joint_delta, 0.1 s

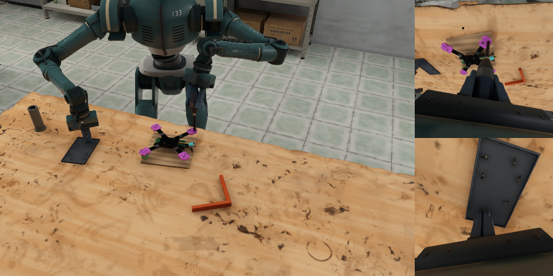R joints 46 57 -59 102 -113 88 22, 433 -305 15, 0 1 -100, 29 -96 -1, 2. L joints 72 49 -68 126 69 -82 38, 437 121 186, 37 -26 -89, 58 82 0, 34. Torso joints 347. Base. Camera 1518 139 905, -77 3 -63, 3 100 0

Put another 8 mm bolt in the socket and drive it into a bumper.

R500499500499500500500498 L498499497497501498498466 B500500500
